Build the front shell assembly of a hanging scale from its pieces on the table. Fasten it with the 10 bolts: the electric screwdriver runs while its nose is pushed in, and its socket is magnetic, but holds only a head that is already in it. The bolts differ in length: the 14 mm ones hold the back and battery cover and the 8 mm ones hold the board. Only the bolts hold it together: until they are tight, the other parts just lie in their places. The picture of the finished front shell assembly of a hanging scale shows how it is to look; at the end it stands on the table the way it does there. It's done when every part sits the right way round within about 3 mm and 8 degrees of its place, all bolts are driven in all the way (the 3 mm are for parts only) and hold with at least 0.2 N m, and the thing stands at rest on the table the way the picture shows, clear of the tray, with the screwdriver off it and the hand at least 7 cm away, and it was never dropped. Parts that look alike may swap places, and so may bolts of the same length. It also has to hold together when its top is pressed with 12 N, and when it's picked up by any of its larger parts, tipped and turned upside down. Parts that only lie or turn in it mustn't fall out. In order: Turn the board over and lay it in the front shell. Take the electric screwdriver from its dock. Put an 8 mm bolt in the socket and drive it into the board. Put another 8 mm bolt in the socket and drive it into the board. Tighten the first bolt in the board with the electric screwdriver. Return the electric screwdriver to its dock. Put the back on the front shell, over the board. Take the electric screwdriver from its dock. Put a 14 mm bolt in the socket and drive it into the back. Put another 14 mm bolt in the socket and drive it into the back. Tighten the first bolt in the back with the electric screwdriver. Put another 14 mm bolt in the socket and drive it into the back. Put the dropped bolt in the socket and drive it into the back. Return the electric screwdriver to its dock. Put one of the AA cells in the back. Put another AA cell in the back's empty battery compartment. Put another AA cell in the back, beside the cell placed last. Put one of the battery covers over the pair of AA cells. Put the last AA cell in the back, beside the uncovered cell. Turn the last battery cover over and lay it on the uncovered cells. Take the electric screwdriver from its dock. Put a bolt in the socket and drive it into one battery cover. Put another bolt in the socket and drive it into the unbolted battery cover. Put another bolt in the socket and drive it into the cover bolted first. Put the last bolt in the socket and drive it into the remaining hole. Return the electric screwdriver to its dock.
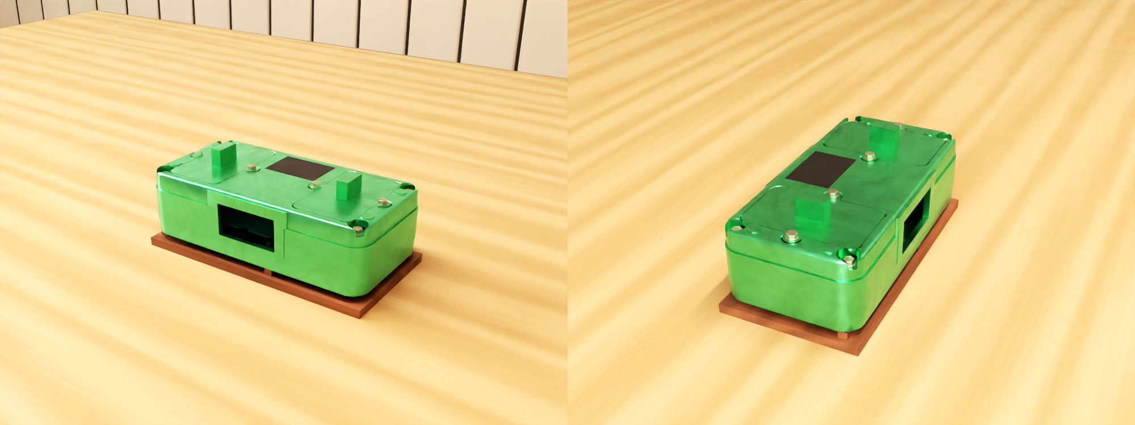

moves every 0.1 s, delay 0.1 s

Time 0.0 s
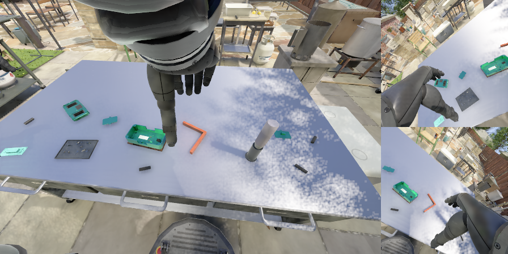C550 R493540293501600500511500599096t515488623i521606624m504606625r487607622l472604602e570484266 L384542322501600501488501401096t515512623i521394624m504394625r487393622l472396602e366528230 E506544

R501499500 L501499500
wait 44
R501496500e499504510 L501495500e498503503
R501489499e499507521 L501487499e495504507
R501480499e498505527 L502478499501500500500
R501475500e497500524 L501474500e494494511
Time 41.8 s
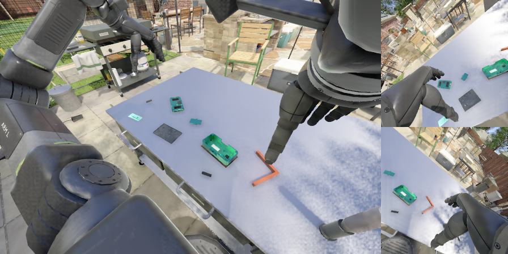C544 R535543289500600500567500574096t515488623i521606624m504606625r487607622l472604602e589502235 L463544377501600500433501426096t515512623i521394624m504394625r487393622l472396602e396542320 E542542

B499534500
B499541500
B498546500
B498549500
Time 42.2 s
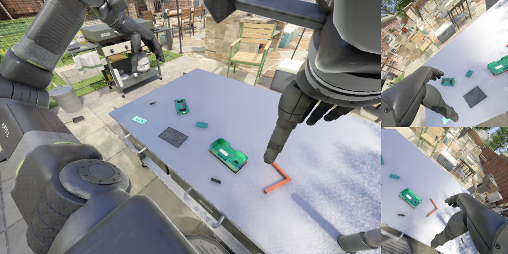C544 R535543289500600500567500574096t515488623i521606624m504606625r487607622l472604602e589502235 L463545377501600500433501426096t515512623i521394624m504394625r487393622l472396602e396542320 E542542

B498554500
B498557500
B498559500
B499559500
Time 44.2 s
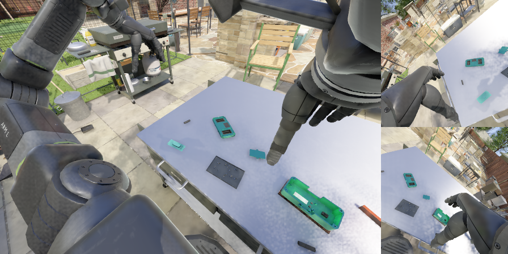C544 R536543289500600499567500574096t515488623i521606624m504606625r487607622l472604602e590502234 L464545376501600500433501426096t515512623i521394624m504394625r487393622l472396602e397541319 E542542

hold
hold
hold
hold
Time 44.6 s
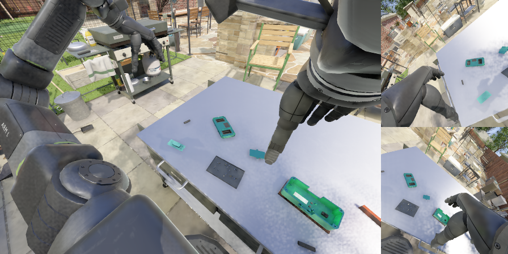C544 R535543289501600499567500574096t515488623i521606624m504606625r487607622l472604602e590502234 L463545376502600500433501426096t515512623i521394624m504394625r487393622l472396602e397542319 E542542

hold
hold
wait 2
L502500500
L506504501500501501500
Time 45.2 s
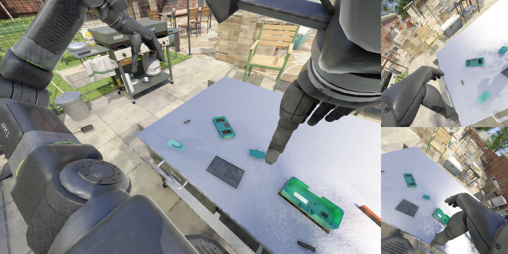C544 R535543289500600499567500574096t515488623i521606624m504606625r487607622l472604602e590502234 L463545376501600500433501426096t515512623i521394624m504394625r487393622l472396602e397542319 E542542

L511511503500502502500e505508508
L518521505500502503500e508515512
L524530506500503503500e511522516
L528539506500504503500
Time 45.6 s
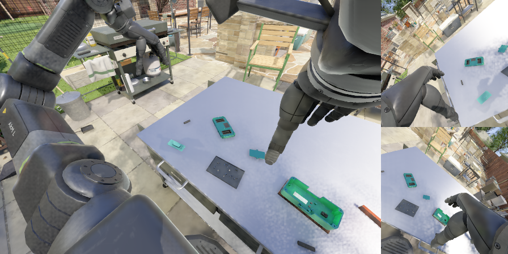C544 R536543289501600500567500574096t515488623i521606624m504606625r487607622l472604602e590502234 L467549378499600500432500427096t515512623i521394624m504394625r487393622l472396602e399544322 E542542

L529544504500504502500e514535516
L530552501500503502500e516546515
L529556499500502500500
L524559496e513554502
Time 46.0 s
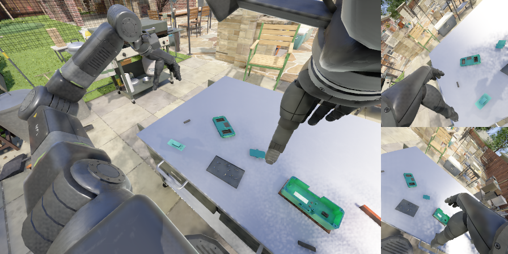C545 R535543289500600499567500574096t515488623i521606624m504606625r487607622l472604602e590502234 L476564379496600500428497430096t515512623i521394624m504394625r487393622l472396602e404557328 E542542

L518561492500499498500e511560495
L512559488500497498500e508560486
L505555486500494497500
L498551484500492497500e501551470
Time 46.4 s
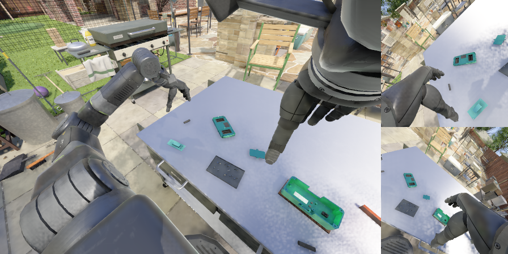C545 R535543289500600499567500574096t515488623i521606624m504606625r487607622l472604602e590502234 L485592376498600500429498430096t515512623i521394624m504394625r487393622l472396602e408580326 E542542

L491547484500491498500
L487541484500490499500e498540464
L484534485500490500500
L484528486500491500500
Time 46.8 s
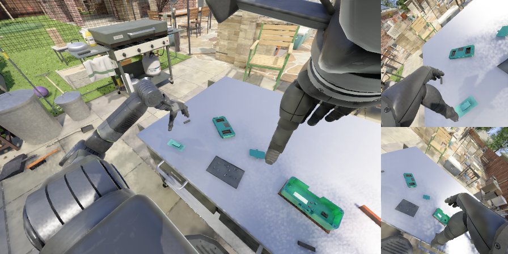C544 R535543289500600499567500574096t515488623i521606624m504606625r487607622l472604602e590502234 L482612371502600500438501422096t515512623i521394624m504394625r487393622l472396602e408598313 E542542

L485521489500492501500e497518472
L488515492500494501500
L493508495
L498503498500499501500
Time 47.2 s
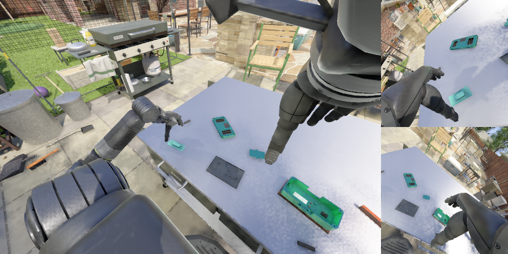C544 R536543289500600499567500574096t515488623i521606624m504606625r487607622l472604602e590502234 L476622367502600500447501415096t515512623i521394624m504394625r487393622l472396602e407607302 E542542

hold
hold
hold
hold
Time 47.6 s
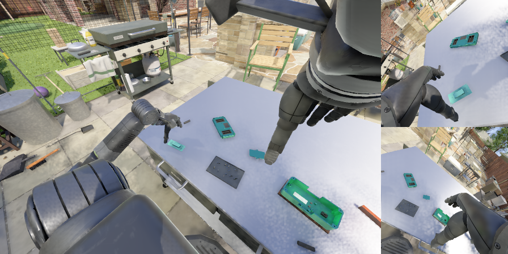C544 R535543289500600499567500574096t515488623i521606624m504606625r487607622l472604602e590502234 L475623366501600500448501415096t515512623i521394624m504394625r487393622l472396602e407607301 E542542

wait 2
R500500499500500502500
R497503499499500505500
R493506499499499509500
R489508499498499514500
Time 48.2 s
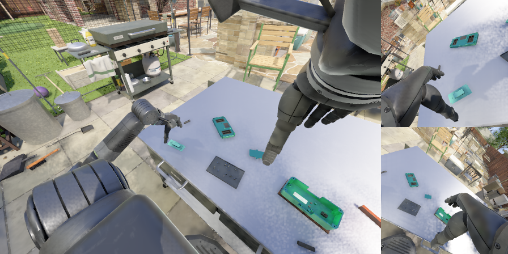C544 R534544289496600499567504574096t515488623i521606624m504606625r487607622l472604602e590503234 L475623366501600500448501415096t515512623i521394624m504394625r487393622l472396602e407607301 E542542

R484509497497499519500e511515503
R479510495496500525500 L501499499
R475508494495501530500e517524503
R472504492493502534500
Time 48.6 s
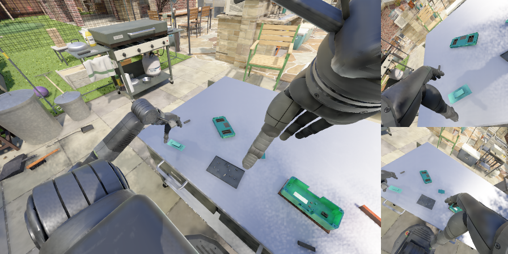C544 R526547288468595495562525574096t515488623i521606624m504606625r487607622l472604602e595508235 L475622366501600500448501415096t515512623i521394624m504394625r487393622l472396602e407607301 E542542

R470498491491503538500e520532502
R469491490489505543500
R471482489486507546500e522542499
R476472490483509549500
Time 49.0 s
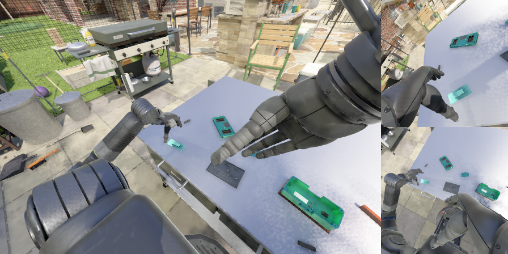C544 R512544284424563488542563566096t515488623i521606624m504606625r487607622l472604602e603521236 L475622366501600500448500415096t515512623i521394624m504394625r487393622l472396602e406607301 E542542

R485463492480510552500e521550493
R495454496477512555500 Le500497497
R509449501473513557500e518556486
R526450508470513558500
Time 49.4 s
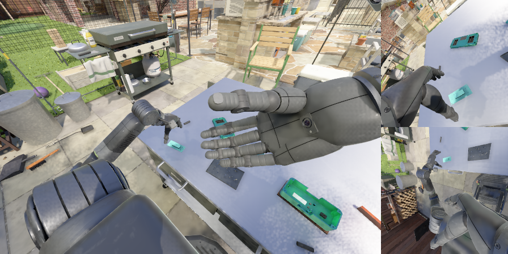C544 R506527283400494494492591540096t515488623i521606624m504606625r487607622l472604602e612541234 L476623366501600500448500415096t515512623i521394624m504394625r487393622l472396602e407607301 E542542

R543449516467513559500
R558457521465512559500
R573469526463512560500
R586484529463511560500
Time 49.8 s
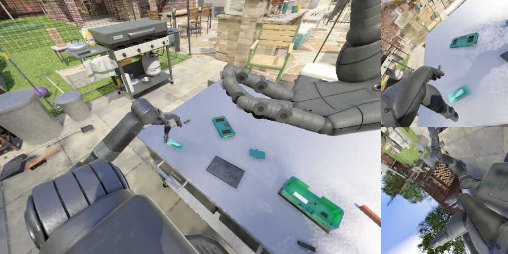C544 R525506291437428530427568508096t515488623i521606624m504606625r487607622l472604602e616563226 L475622366501600500448500415096t515512623i521394624m504394625r487393622l472396602e406607301 E542542

R594503530463510559500
R599522530463509559500
R598540526464509558500
R596556519465510557500
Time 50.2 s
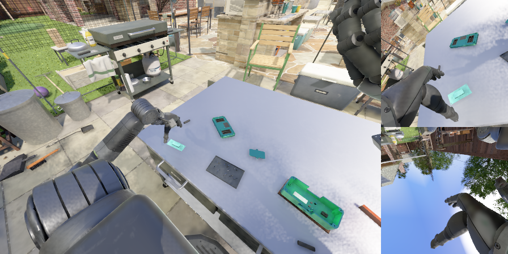C544 R560508302498428569400505502096t515488623i521606624m504606625r487607622l472604602e616583212 L475622366501600500448500415096t515512623i521394624m504394625r487393622l472396602e406607301 E542542

R593565510468512556500
R589573500470514554500
R580578491473515551500
R568579482475515547500
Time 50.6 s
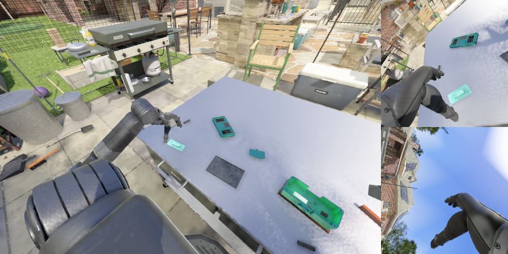C544 R602539307550492586432435534096t515488623i521606624m504606625r487607622l472604602e612596195 L475622366501600500448500415096t515512623i521394624m504394625r487393622l472396602e406607301 E542542

R557580476477516545500
R546576470479517541500
R535571467481516536500
R526563465483515532500
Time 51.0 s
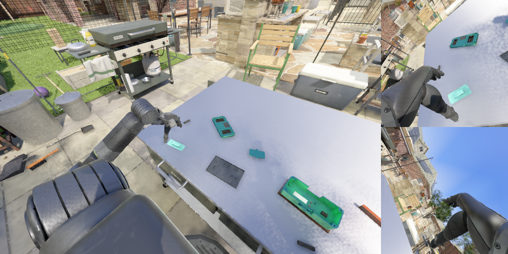C544 R623572297554549568487425564096t515488623i521606624m504606625r487607622l472604602e608600180 L475622366501600500448500415096t515512623i521394624m504394625r487393622l472396602e406607301 E542542

R519556466485515528500e491503478
R513547468487514524500
R509539471489512519500
R506531475490509515500
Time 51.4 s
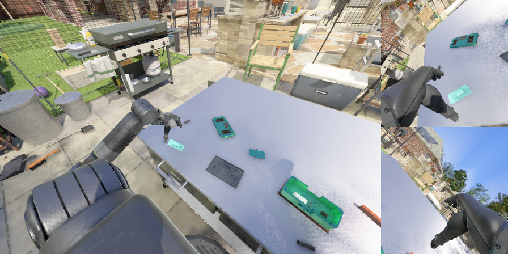C544 R629595282541579547526441576096t515488623i521606624m504606625r487607622l472604602e605601170 L475622366501600500448501415096t515512623i521394624m504394625r487393622l472396602e406607301 E542542

R503523481492507512500
R502516487495505508500
R501508493497503504500
R501503497
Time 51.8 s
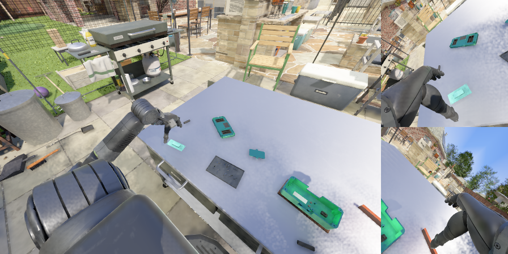C544 R630604275532588536541453578096t515488623i521606624m504606625r487607622l472604602e604600165 L475622366501600500448500415096t515512623i521394624m504394625r487393622l472396602e406607301 E542542

hold
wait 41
Li499500500m500507500r500502500
Li497500500m500533494r500520501l501508504
Li495500500m501555473r501551487l503537506
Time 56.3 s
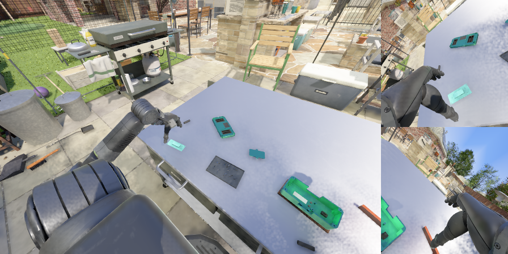C544 R630604275532588535542454578096t515488623i521606624m504606625r487607622l472604602e604599164 L475622366501600500448501415096t515512623i521394624m504395625r487394622l472396602e406607301 E542542

Li495500500m502550457r502562457l507561486
Lm502526461r502541448l506552460
Ll504525456
Lm500502493l500503475
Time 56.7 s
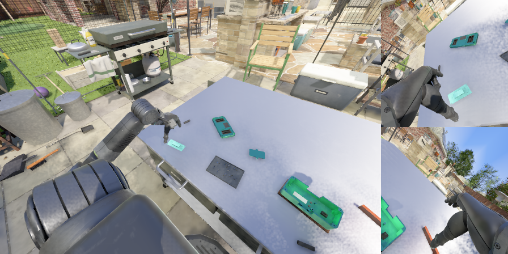C544 R630604275532588535542454578096t515488623i521606624m504606625r487607622l472604602e604599164 L475622366501600500448501415072t515512623i515395624m506455585r489460582l478458589e406607301 E542542

Lm500501495l501500492
Lr500500498l501500498
Lr500500498l501500498
Lr500500498l500500498
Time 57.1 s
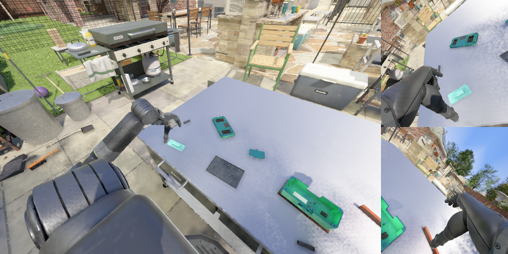C544 R630604275532588535542454578096t515488623i521606624m504606625r487607622l472604602e604599164 L475622366501600500448501415072t515512623i515395624m506457576r490460569l479461563e406607301 E542542

Ll500500498
Ll500500498
hold
Lt500498501i500506502
L500504500t500493502i500513502
L500510500t500488501i500516498
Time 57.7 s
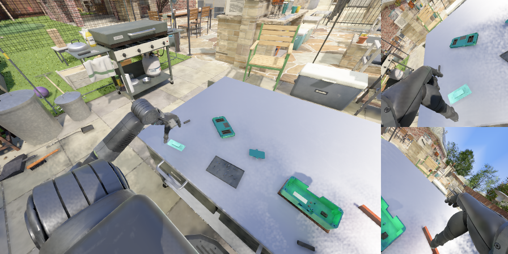C544 R630604275532588535542454578096t515488623i521606624m504606625r487607622l472604602e604599164 L475622366501600500448501415069t515511623i515398625m506457574r490460567l479461560e406607301 E542542

R500499500 L500520500t500487501i500511496
R499499500500501501500 L500527500i500509488
L501528499i501511485
L501520499t500499497i501511488
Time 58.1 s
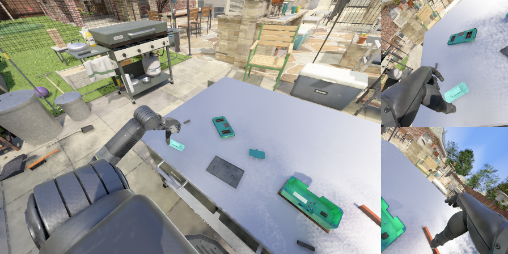C544 R629604274532588535542454578096t515488623i521606624m504606625r487607622l472604602e604600165 L475629366501600500448500415046t515497626i515415620m506457574r490460567l479461560e407610298 E542542

L501511499t500495492i501510494
Lt500490484i501507498
Lt501489484
Lt501490489
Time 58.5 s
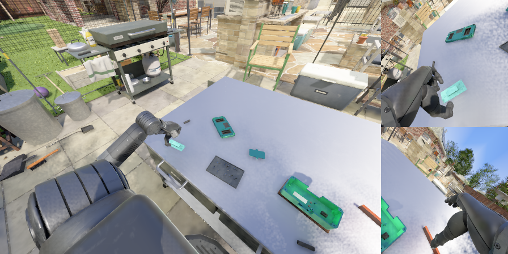C544 R629604275531588535543454578096t515488623i521606624m504606625r487607622l472604602e604600165 L475635366501600500448500415030t516488614i517429608m506457574r490460567l479461560e407611295 E542542

Lt501490496i500501500
Lt500499500i501503499r500499499l500500499
Lt500494499i502510497m500500497r500500497l500500498
Lt501488496i503515493l501500497
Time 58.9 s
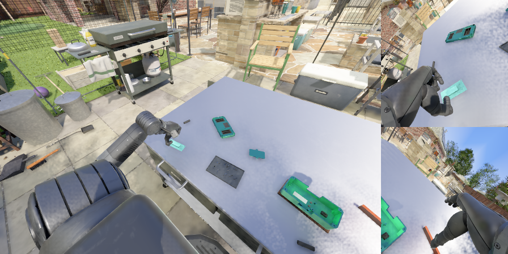C544 R629604275531588535543454578096t515488623i521606624m504606625r487607622l472604602e604600165 L475635366501600500448500415020t516479607i517431607m506457574r490460566l479461560e407611295 E542542

Lt501485495i502513494m500500497r500500497
Lt500501501i498491504m500500502r500500502l500500502
Lr500500502l500500502
hold
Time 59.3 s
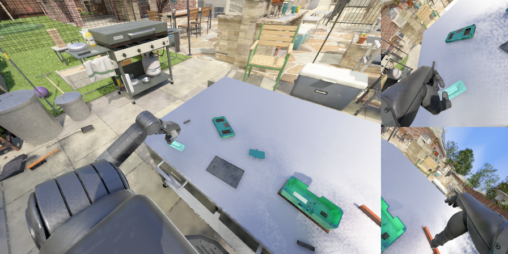C544 R629604275531588535543454578096t515488623i521606624m504606625r487607622l472604602e604600165 L475635366501600500448500415003t517468604i519443603m506457572r490460564l479461558e407611295 E542542

L501502501
L500507503
L500516506
L499524509
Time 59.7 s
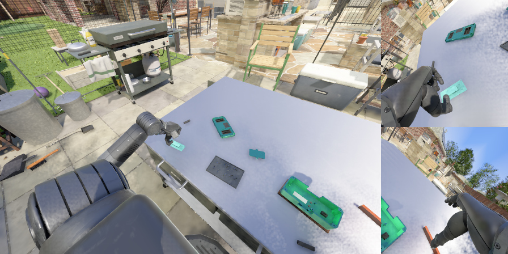C544 R629604275531588535543454578096t515488623i521606624m504606625r487607622l472604602e604600165 L475637367501600500448501415017t517475607i517431608m506457574r490460566l479461559e407612295 E542542

L499527510
L499523508501500500500
L500518504
L500514502
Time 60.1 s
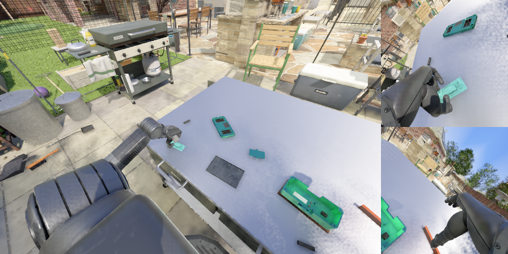C544 R629604274531588535543454578096t515488623i521606624m504606625r487607622l472604602e604600165 L475647370501600500448501415017t517475607i517431608m506457574r490460566l479461559e409614293 E542542

L500509500
L500504500
hold
hold
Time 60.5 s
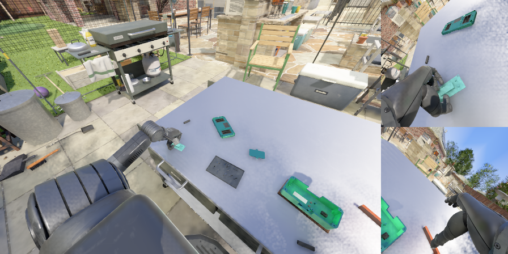C544 R629604275531588535543454578096t515488623i521606624m504606625r487607622l472604602e604600165 L475650370501600501448501415017t517475607i517431608m506457574r490460566l479461559e409615292 E542542

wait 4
L501500500
L501501500
hold
L500501500
L500501500
L500501500
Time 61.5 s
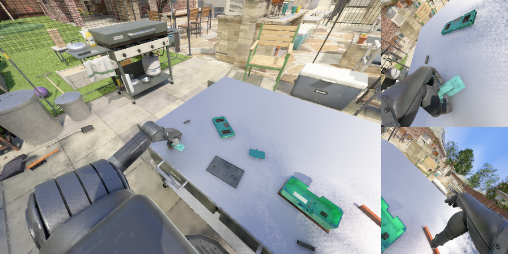C544 R629604275531588535543454578096t515488623i521606624m504606625r487607622l472604602e604600165 L475651370501600501448501415017t517475607i517431608m506457574r490460566l479461559e410615292 E542542

hold
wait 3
Lt501501500
Lt501499500i500501500
Lt501495500i501505500
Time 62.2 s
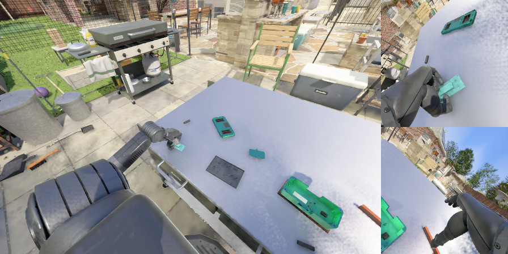C544 R629604275531588535543454578096t515488623i521606624m504606625r487607622l472604602e604600165 L475651370501600501448501415017t517475607i517431608m506457574r490460566l479461559e409615292 E542542

hold
Li500505500
Li500505500
Lt500499500i500505500
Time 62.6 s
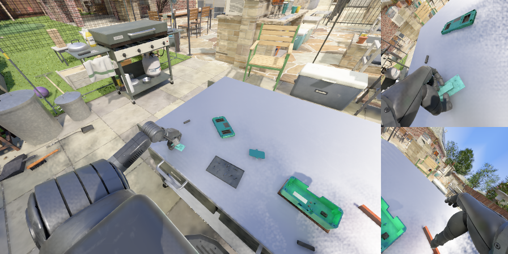C544 R629604275531588535543454578096t515488623i521606624m504606625r487607622l472604602e604600165 L475651370501600501448501415010t518471607i518436608m506457574r490460566l479461559e410615292 E542542

Lt500498500i501505500
Lt500497500i501505500
Lt500499500i500501500
Lt500498498i500502498
Lt501495497i501505497m500500497r500500497l500500498
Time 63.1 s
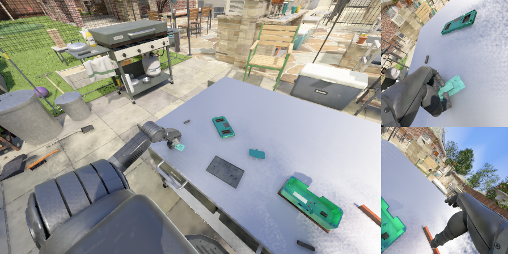C544 R629604275531588535543454578096t515488623i521606624m504606625r487607622l472604602e604600165 L475651370501600501448501415006t518469607i518441608m506457574r490460566l479461559e409615292 E542542

Ri498500500m500487500r500495501 Lt500493496i501507496l501500497
Ri496500500m500461491r500472499l501485506 Lt500494497m500500497r500500497
Ri495500500m501444468r501440477l505454502 Lt500493497i501509496m500500497r500500497l501499497
Rm502455454r502442452l507437477 Lm500500497
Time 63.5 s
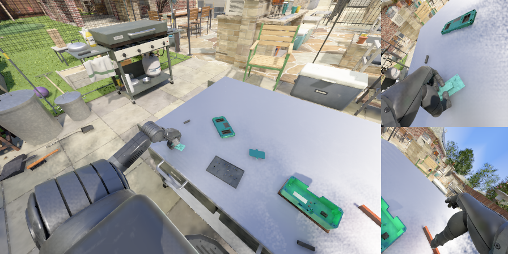C544 R629604275531588535543454578096t515488623i520606624m504597625r487603622l472604603e604600165 L475651370501600501448501415005t518468606i518440607m506457571r490460563l479461557e410615292 E542542

Ri498500500m502479461r505468448l506454454 Lm500500497r500500497l500500498
Rm501495480r502494469l504483459 Lm500500497r500499497l500500498
Rr500500490l501500481 Lm500500497l500499498
Rr500500498l500502495 Lm500500497r500499498l500499498
